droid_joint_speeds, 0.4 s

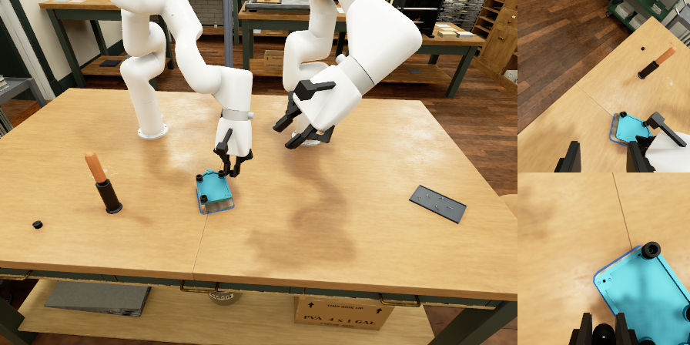R joints 69 17 -17 118 -22 39 82, 425 70 880, 34 -8 -94, -22 -98 0, 20. L joints -21 1 15 108 49 73 -67, 573 225 1106, 16 -70 -69, -75 -54 38, 40. Camera 1093 190 1427, -76 -5 -64, -7 100 1

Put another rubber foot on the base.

[-0.01, 0.01, 0.00, 0.01, 0.01, -0.03, 0.00, 1.00, 0.05, -0.01, 0.03, -0.18, -0.43, 0.02, -0.72, 0.55]
